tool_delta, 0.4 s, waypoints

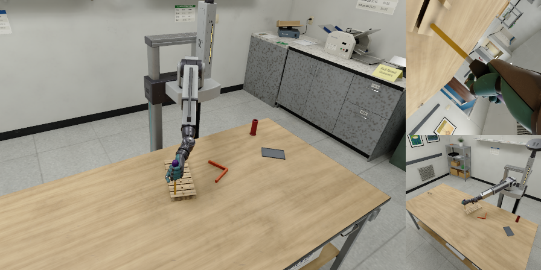R -125 883 969, -82 10 -57, 57 20 -80, 0, tips 35 65 102, 19 31 74, 5 29 74, -8 26 68, -20 28 66. Base. Camera 1815, 4 55 84, 100 -6 0

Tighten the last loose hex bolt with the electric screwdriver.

R501501500500500500500t498504497i502498496m500500500r500501494l501501486 B500500500
